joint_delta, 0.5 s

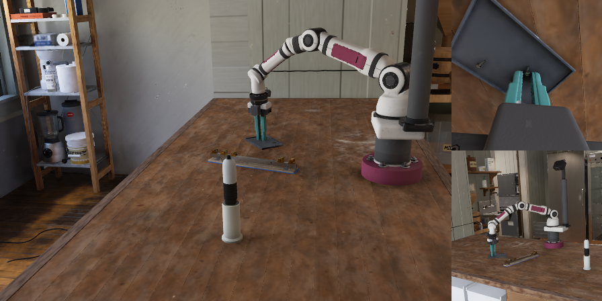R joints 35 65 58 -23 65 -118, 432 -325 16, -3 -7 -100, 93 -36 0, 12. Camera 206 1356 516, 20 -93 -31, -98 -20 -4

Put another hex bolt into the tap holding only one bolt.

R500495501499505498493
